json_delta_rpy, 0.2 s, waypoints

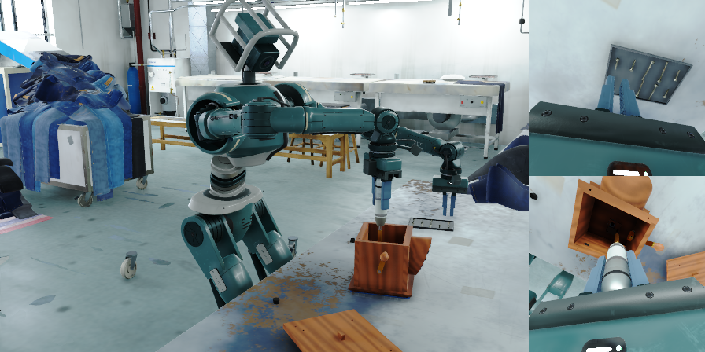R 552 -199 222, 0 0 -100, 76 -64 0, 32. L 590 345 52, 0 0 -100, -97 -23 0, 11. Base. Camera 1020 -1482 623, -52 82 -24, 85 53 -2

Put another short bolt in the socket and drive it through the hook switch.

{"right": {"position": {"x": 1.4, "y": 2.0, "z": -14.6}, "rotation": {"roll": 0.1, "pitch": 0.0, "yaw": 0.0}, "grip": 0.00}, "left": {"position": {"x": 3.2, "y": -7.6, "z": -17.9}}, "base": {"forward": 0.0, "left": -0.2, "turn_left": 0.0}}
